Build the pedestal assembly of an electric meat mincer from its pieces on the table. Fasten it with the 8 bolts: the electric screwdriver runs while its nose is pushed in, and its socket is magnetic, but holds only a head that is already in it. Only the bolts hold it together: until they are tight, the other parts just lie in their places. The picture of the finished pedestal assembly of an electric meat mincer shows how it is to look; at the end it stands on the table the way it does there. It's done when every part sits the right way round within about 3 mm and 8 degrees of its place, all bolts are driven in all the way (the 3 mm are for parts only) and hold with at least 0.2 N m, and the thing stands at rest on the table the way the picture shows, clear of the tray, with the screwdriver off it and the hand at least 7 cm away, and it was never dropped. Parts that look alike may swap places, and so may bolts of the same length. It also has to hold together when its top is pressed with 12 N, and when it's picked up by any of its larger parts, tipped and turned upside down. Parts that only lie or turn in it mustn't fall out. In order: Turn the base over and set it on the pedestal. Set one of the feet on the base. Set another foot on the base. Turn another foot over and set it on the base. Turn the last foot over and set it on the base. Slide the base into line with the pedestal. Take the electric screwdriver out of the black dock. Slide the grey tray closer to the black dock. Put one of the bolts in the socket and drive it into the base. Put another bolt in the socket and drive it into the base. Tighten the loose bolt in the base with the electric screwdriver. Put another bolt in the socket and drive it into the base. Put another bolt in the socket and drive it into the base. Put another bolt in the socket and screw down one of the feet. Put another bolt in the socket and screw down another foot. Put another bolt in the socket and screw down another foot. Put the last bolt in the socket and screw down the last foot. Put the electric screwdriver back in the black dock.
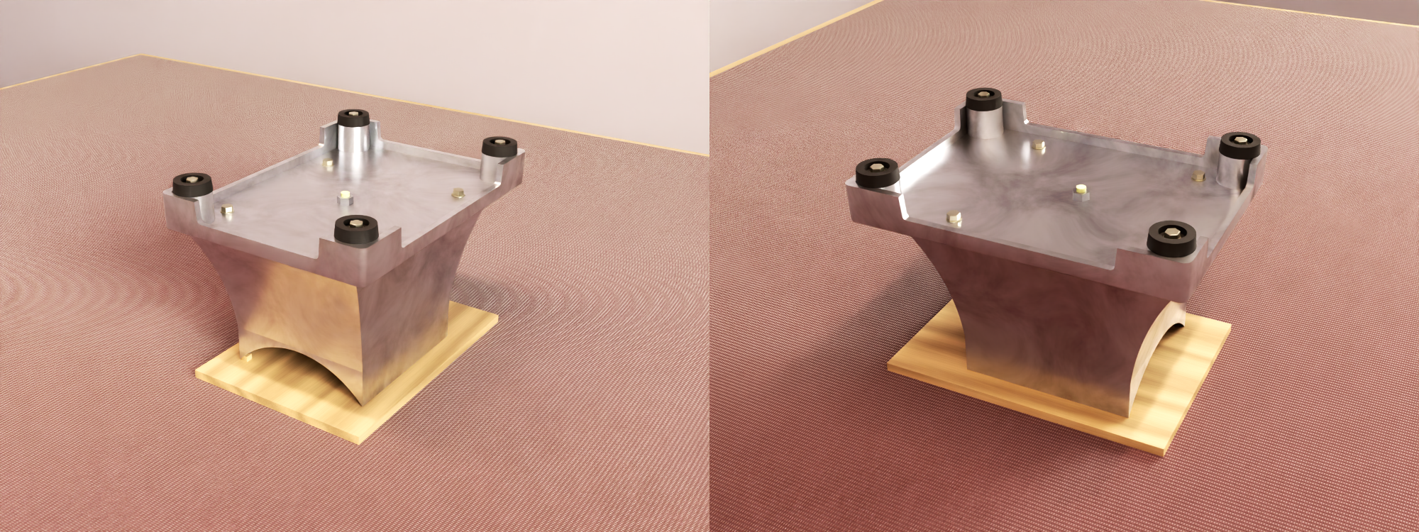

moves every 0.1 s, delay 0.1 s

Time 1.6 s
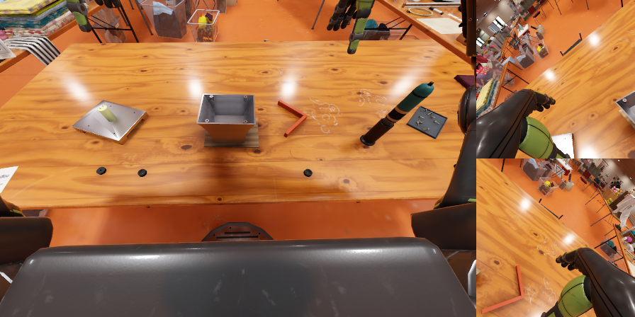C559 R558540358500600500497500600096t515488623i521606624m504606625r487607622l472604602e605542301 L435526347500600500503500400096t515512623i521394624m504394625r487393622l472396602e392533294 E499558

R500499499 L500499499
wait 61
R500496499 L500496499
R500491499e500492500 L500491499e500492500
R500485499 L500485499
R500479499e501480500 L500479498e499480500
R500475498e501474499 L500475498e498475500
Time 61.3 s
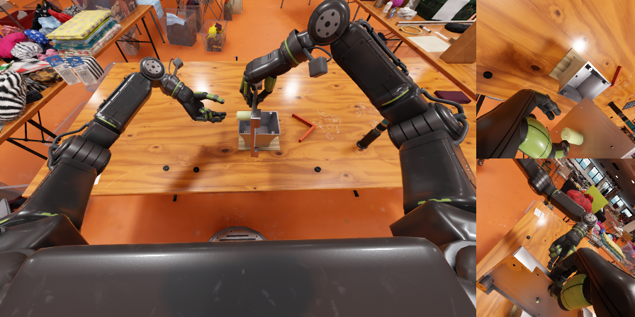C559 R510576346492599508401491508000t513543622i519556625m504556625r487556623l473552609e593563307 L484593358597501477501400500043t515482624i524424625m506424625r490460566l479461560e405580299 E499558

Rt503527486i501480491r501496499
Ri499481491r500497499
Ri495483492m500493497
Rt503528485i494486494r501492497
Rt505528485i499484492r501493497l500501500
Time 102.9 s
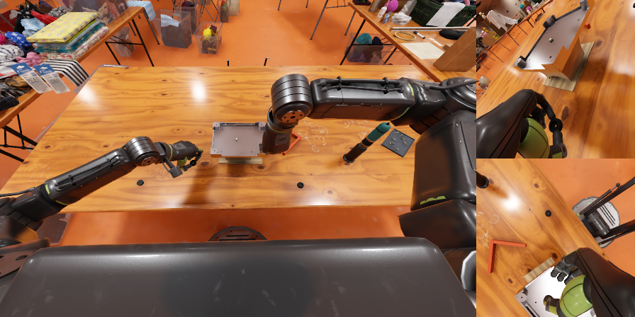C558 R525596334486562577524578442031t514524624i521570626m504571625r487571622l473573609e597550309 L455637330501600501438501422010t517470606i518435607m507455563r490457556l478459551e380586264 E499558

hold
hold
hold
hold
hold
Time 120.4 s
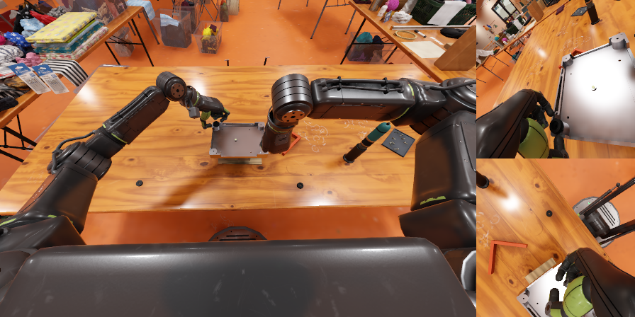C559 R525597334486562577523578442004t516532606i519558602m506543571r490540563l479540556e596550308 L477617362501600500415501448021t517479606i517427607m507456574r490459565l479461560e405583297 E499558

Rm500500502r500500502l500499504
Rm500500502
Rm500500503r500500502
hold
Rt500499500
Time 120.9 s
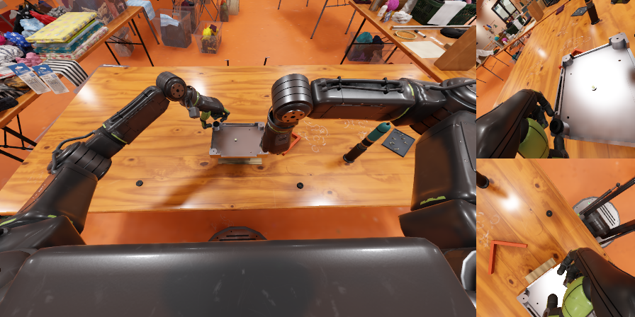C559 R525597334486562577523578442021t516522606i517572608m506543574r490540565l479539559e596550308 L477617362501600500415501448021t517479606i517427607m507456574r490459565l479461560e405583297 E499558

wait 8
R500500499 L500498499
R503504498497502500500 L500494499
R507510497493504500500 L500489499
R511517495489507501500 L500484499
R514522493486508501500 L500479499
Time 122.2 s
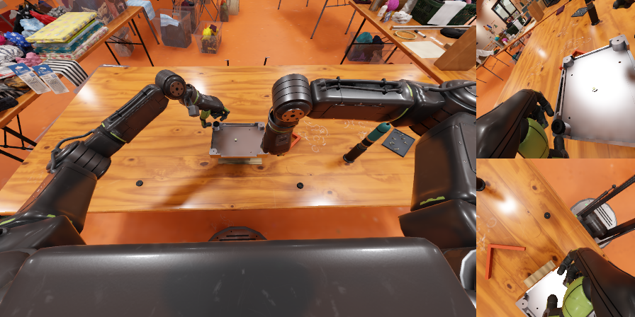C559 R527599334488566574522575437021t517521606i517572608m506543575r490540566l479539559e596551307 L477615362501600500415501448021t517479606i517427607m507456574r490459565l479461560e405582297 E499558

R516523492485509501500 L500476499
R517523492485510501500 L501475500
R518523491485510502500 L501479499
R519523490485509502500 L501485499
R518524490484509502500 L501493498
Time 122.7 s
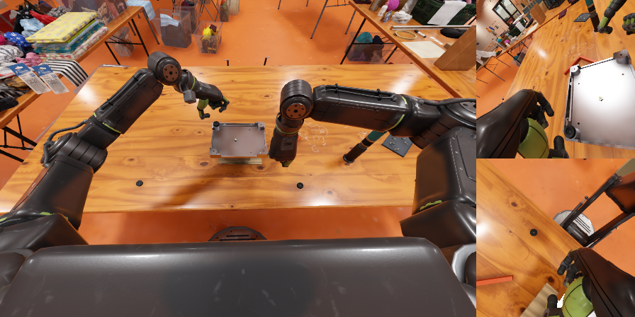C559 R535611330497582557509557418021t517521606i517572608m506543575r490540566l479539559e602558303 L477605362501600500415501448021t517479606i517427607m507456574r490459565l479461560e405578300 E499558

R517524489485510502500 L501497499
R517523489485510502500
R516522488485510502500
R516520487485510502500
R517518485485510502500
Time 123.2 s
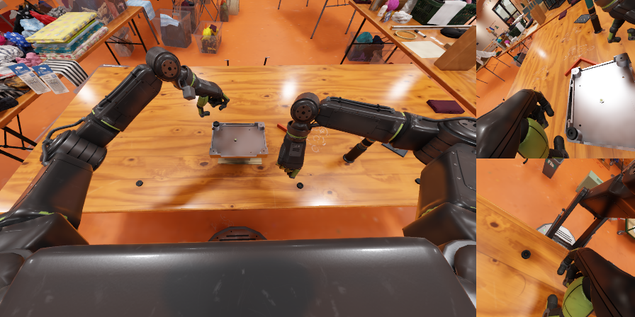C559 R545626323502596528489528405021t517521606i517572608m506543575r490540566l479539559e607565297 L477602362501600500415500448021t517479606i517427607m507456574r490459565l479461560e405577300 E499558

R518517484486510502500
R517517485487510503500
R513514488490508502500
R509509492493506501500
R504504495496503500500
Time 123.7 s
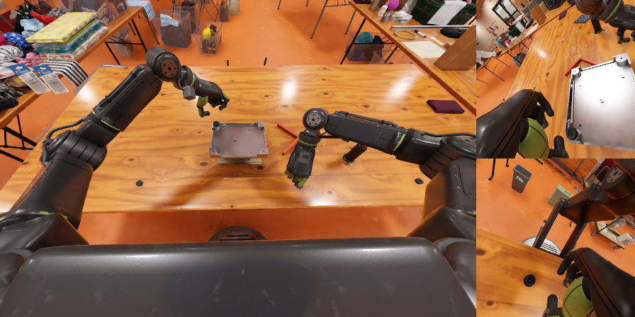C559 R554636315500600505472504404021t517521606i517572608m506543575r490540566l479539559e611570291 L477602362501600500415501448021t517479606i517427607m507456574r490459565l479461560e405577300 E499558

hold
hold
hold
hold
hold
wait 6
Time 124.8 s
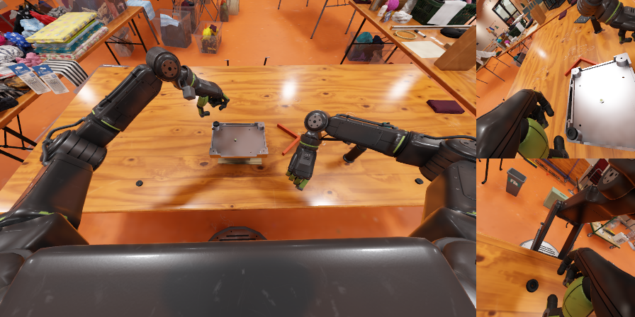C559 R555638313500600500469500405021t517521606i517572608m506543575r490540566l479539559e611570290 L477602362501600500415500448021t517479606i517427607m507456574r490459565l479461560e405577300 E499558

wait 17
R500500499
R502505499e500498500
R505510498
R508515496
R510519494
R508519495
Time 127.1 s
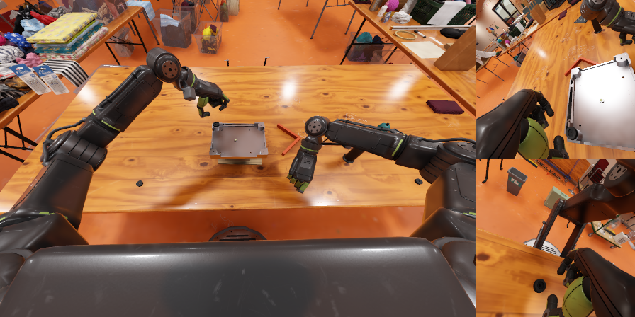C559 R558644312500600499469499405021t516521606i517572608m506543575r490540566l479539559e612571289 L477603362501600500415500448021t517479606i517427607m507456574r490459565l479461560e405577300 E499558

R505517498
R501513499
R499509499 L499499499
R499504499
R500501499
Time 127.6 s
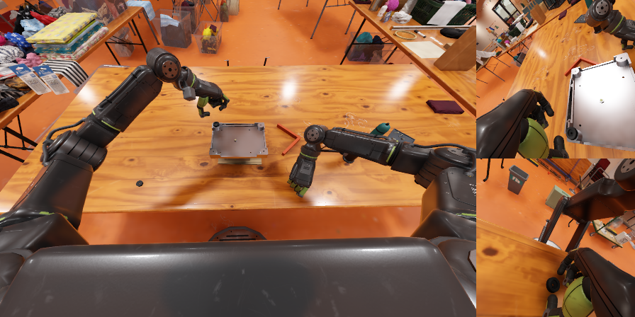C559 R560651312500600499469499405021t516521606i517572608m506543575r490540566l479539559e611575288 L477603362501600500415500448021t517479606i517427607m507456574r490459565l479461560e405577300 E499558

hold
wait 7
R499500499t500501500i500499500
hold
Rt500504499i500496499m500500498r500501499l500500499
Rt501506499i501494498m500500497r500500497l500500497
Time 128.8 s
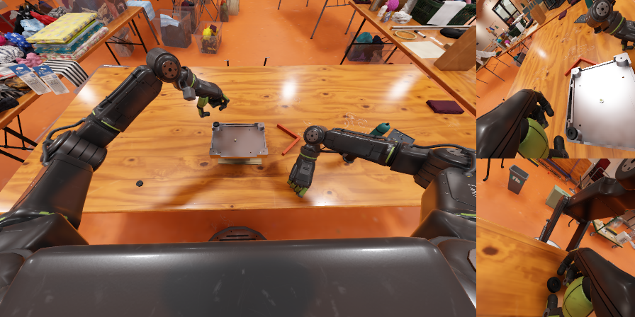C559 R560652312500600500469500405021t517522606i517572608m506543575r490540566l479539559e611575288 L477603362501600500415500448021t517479606i517427607m507456574r490459565l479461560e405577300 E499558

Rt501506499i501494498m500500497l501500497
Rt501505499i501496499m500500497r500500497
Rt500504499i500497500m500500497r500500497l501501498
R500500499t500502500m500500497l500500498
Rt500502500i500498500m500500497r499500497l500500498
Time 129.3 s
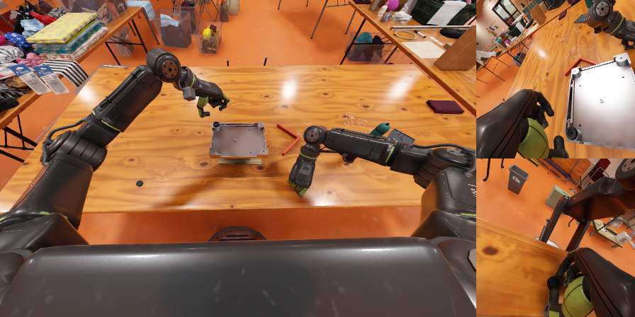C559 R560652312500600500469500405009t517529605i518565606m506543569r491540561l479540555e611575288 L477603362501600500415500448021t517479606i517427607m507456574r490459565l479461560e405577300 E499558

Rt501503499i501495499m500500497l500500498
Rt501505499m500500497r500501497l500501498
Ri501495499m500500497l500501498
Rr500501498
Rm500501498r499501499l500501499
Rl500501499
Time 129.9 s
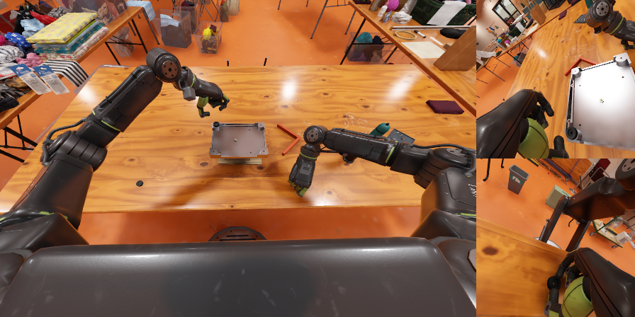C559 R560652312500600500469500405009t518530606i518565607m506544564r490541557l478541552e611575288 L477603362501600500415500448021t517479606i517427607m507456574r490459565l479461560e405577300 E499558

Rm500501499r500501499
Rr500502499
hold
Re498530485
hold
Rt500506498i501494498
hold
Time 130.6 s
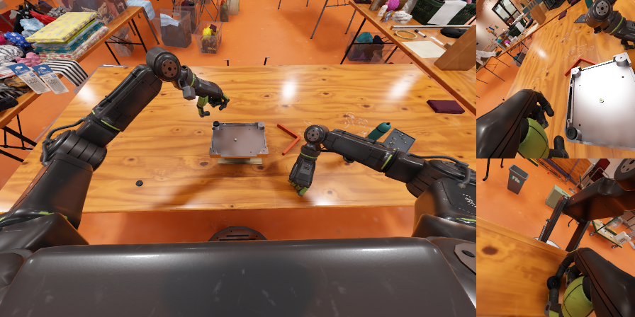C559 R560651312500600500468500405009t517530606i518564607m506545563r490543556l478542551e611581285 L477602362501600500415500448021t517479606i517427607m507456574r490459565l479461560e405577300 E499558

hold
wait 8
R500499499
R500494498
R500487498
R500478499
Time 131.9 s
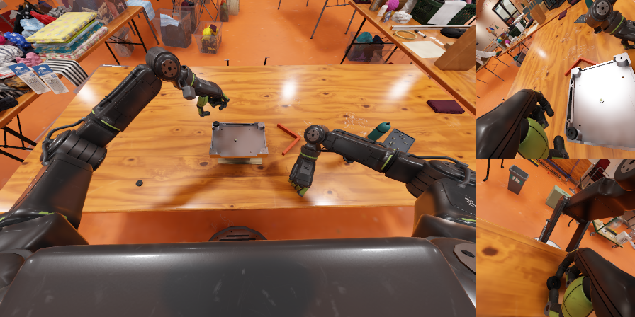C559 R560651312500600499469500405009t517530606i518564607m506545563r490543556l478542551e611581284 L477602362501600500415500448021t517479606i517427607m507456574r490459565l479461560e405577300 E499558

R499472500501501501500
R497466506501504501500t501506498
R495462513500508501500
R492463521500513501500
R489466526501517502500
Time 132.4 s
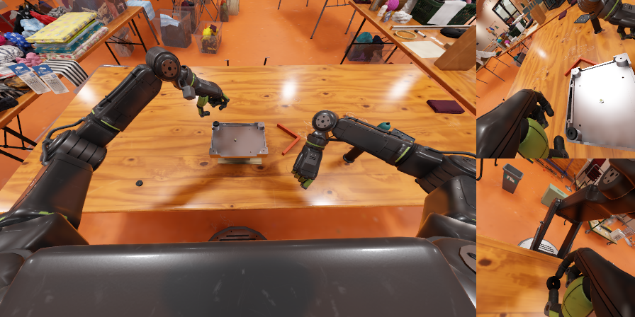C559 R559635314499600501463500407009t518530606i518564607m506545563r490543556l478542551e613576285 L477602362501600500415500448021t517479606i517427607m507456574r490459565l479461560e405577300 E499558

R488466526501518502500
R488467524501518502500
R487470525501518501500e495490511
R485473527501519501500 Le499497501
R484475527501519501500
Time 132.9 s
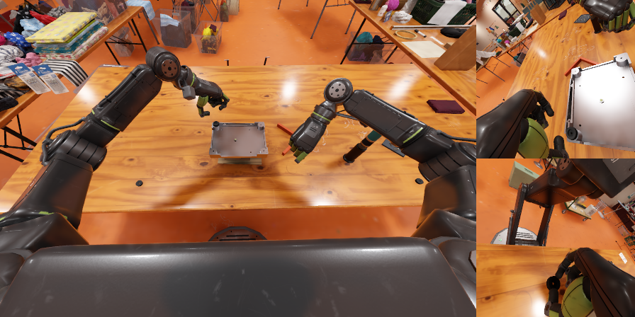C559 R553618329497600503435500424009t518530606i518564607m506545563r490543556l478542551e611571290 L477602362500600500415500448021t517479606i517427607m507456574r490459565l479461560e405577300 E499558

R485476526501518501500
R484480525500518501500
R482485524500518501500
R480488523500519501500
R479489522500519500500
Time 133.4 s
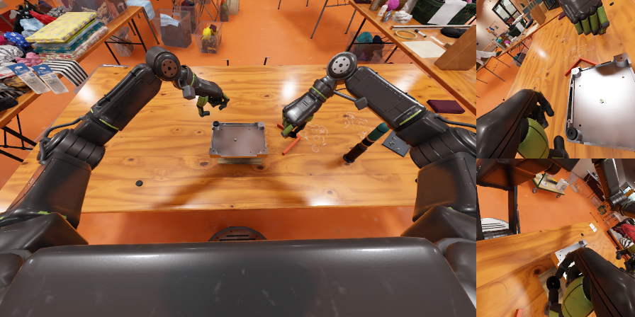C559 R544607343496600504413499451009t518530606i518564607m506545563r490543556l478542551e606568296 L477602362501600500415500448021t517479606i517427607m507456574r490459565l479461560e405576300 E499558

R479491522499518500500
R478492522499518500500
R477494522499519499500e487495512
R477497521500518499500
R478499520499518499500
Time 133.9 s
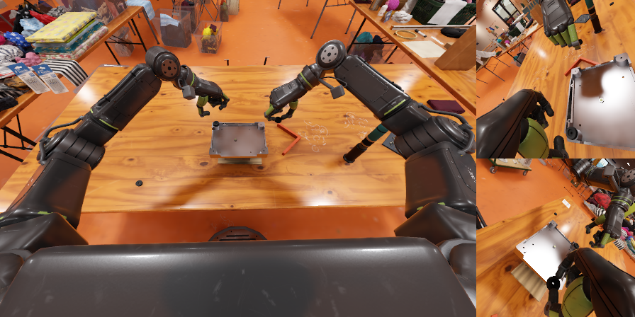C559 R534602355498600502402498481009t518530606i518564607m506545563r490543556l478542551e600566302 L477602362500600500415500448021t517479606i517427607m507456574r490459565l479461560e405576300 E499558

R479502518499518499500
R483510514500514499500
R487515509500510500500
R493515503500505500500
R497512499
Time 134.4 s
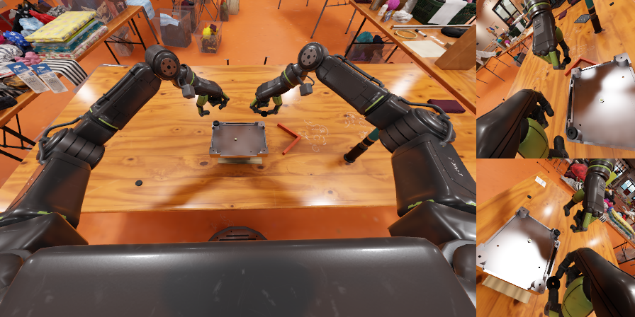C559 R522606365500600500401500513009t518530606i518564607m506545563r490543556l478542551e593567307 L477601362501600500415501448021t517479606i517427607m507456574r490459565l479461560e405576300 E499558

R499506498
hold
hold
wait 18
R500499499
R500504498
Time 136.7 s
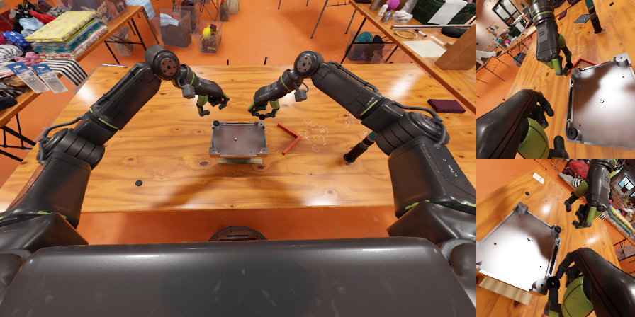C559 R522609365500600501401500514009t518530606i518564607m506545563r490543556l478542551e592568306 L477601362501600500415501448021t517479606i517427607m507456574r490459565l479461560e405576300 E499558

R501510496
R501511495
R500508496
R500507498499500500500
R499507498
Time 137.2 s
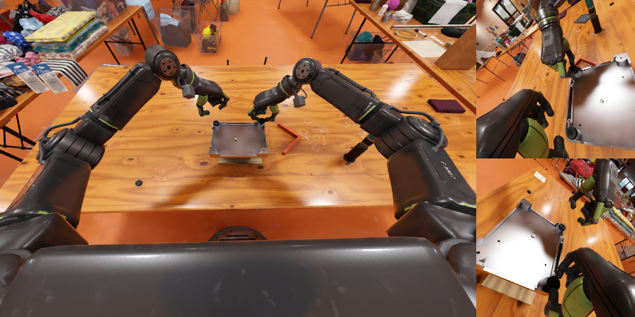C559 R522613364500600501401500514009t518530606i518564607m506545563r490543556l478542551e593571305 L477601362501600500415501448021t517479606i517427607m507456574r490459565l479461560e405576300 E499558

R499504499
hold
hold
hold
hold
